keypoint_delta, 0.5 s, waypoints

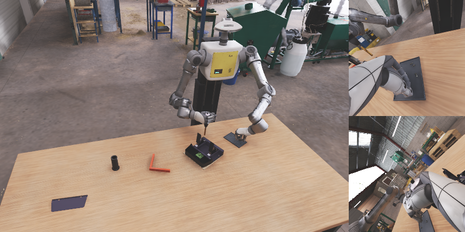R 320 899 1274, 96 -2 27, 27 -2 -96, 0, tips 22 61 116, 21 38 77, 6 37 76, -10 33 70. L 524 1112 1262, 4 100 7, 88 0 -47, 0, tips 19 -45 122, 20 -57 122, 7 -48 68, -11 -46 60. Base. Camera 1892, 2 58 81, 100 -4 0

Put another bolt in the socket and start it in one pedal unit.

R500499500500501501500501501t501507496i501509484m500509487r500511489 L499498500501501501501501501t500496499i500503499m500500500r500500501 B500500500
